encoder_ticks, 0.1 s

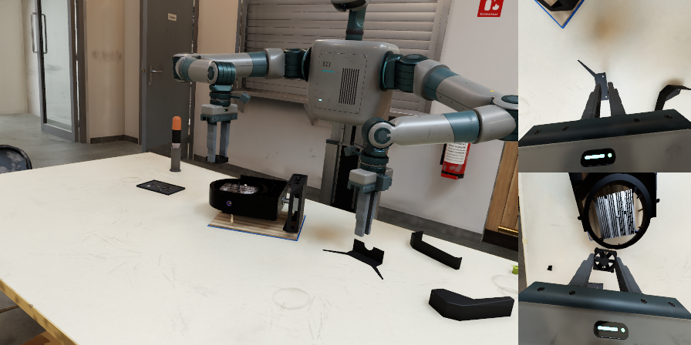R joints 82 38 -87 108 -96 91 -25, 577 -170 171, 0 0 -100, 100 8 0, 49. L joints 71 56 -87 109 -105 81 -48, 550 327 70, 0 0 -100, -98 20 0, 17. Torso joints 724. Base. Camera 1547 690 475, -79 -56 -26, -60 80 8
2985,2476,1060,3273,953,3078,1767,49,2852,2682,1057,3284,856,2972,1503,17,724,0,0,2048

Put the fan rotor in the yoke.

2987,2383,1056,3245,949,3079,1724,39,2851,2682,1057,3284,856,2971,1503,17,724,0,0,2048
